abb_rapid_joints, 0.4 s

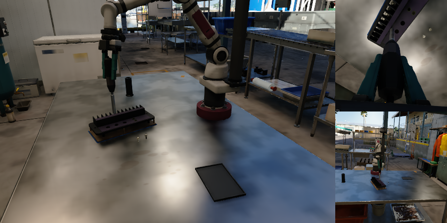R joints 0 29 78 -13 76 -70, 484 33 246, 14 13 -98, -71 70 -1, 33. Camera 518 965 480, -25 -88 -40, -96 29 -2
MoveAbsJ [-0.1,29.1,77.9,-13.0,76.5,-70.0], vmax, fine, tool0;
g_MoveTo 32.8;

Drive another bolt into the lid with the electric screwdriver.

MoveAbsJ [-6.5,25.3,86.6,-10.5,71.1,-71.0], vmax, fine, tool0;
g_MoveTo 0.1;
